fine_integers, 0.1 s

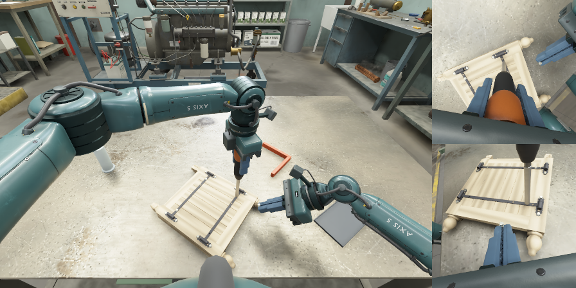R 421 -134 77, 14 79 -60, 98 -17 1, 2. L 487 -65 186, 1 -2 -100, -94 -33 0, 37. Base. Head 0 41. Camera 113 0 584, 76 0 -66, 0 -100 0
42126,-13425,7677,-18267,-15389,-9228,175,48668,-6538,18575,25515,-18144,325,3679,0,0,0,2,7158

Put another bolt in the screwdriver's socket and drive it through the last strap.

42525,-10121,6503,-18043,-15155,-9439,0,48656,-6451,18007,25546,-18164,262,2731,0,0,0,8,7158
